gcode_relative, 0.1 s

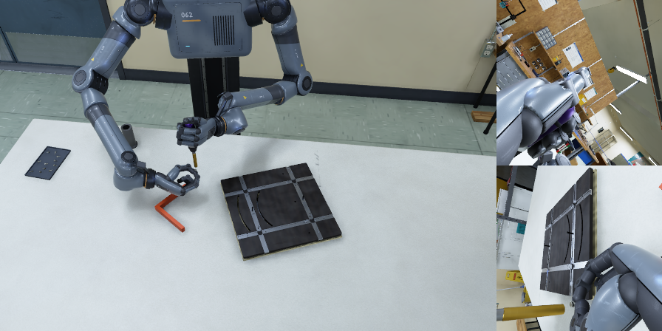R 490 -63 92, -58 81 6, 65 51 -57, 0, tips 17 40 107, 24 50 108, 6 44 68, -13 41 61. L 477 -118 283, -5 -97 23, -99 2 -15, 0, tips 68 -95 79, 25 -47 84, 6 -39 75, -13 -40 74. Base. Camera 1411 43 1087, -69 5 -73, 7 100 0

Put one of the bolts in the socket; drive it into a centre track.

T2 G91 G1 X1.0 Y-1.1 Z-1.3
